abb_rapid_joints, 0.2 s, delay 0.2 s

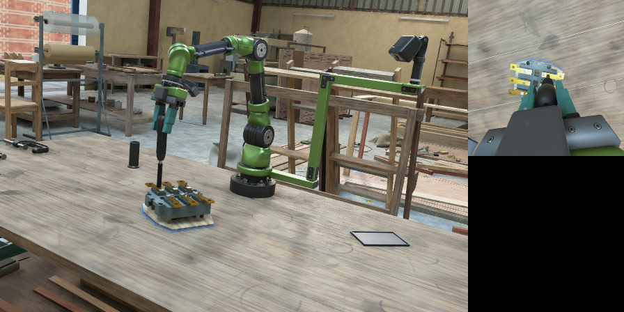R joints 7 10 -7 93 -16 75 -32, 433 -87 266, 25 -1 -97, -6 -100 -1, 35. Camera 1481 820 532, -83 -51 -23, -54 83 10
MoveAbsJ [6.9,10.0,-6.8,92.5,-16.3,75.2,-32.4], vmax, fine, tool0;
g_MoveTo 35.1;

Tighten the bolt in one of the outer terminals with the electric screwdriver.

MoveAbsJ [6.9,10.3,-6.8,93.1,-15.9,74.3,-32.1], vmax, fine, tool0;
g_MoveTo 0.2;
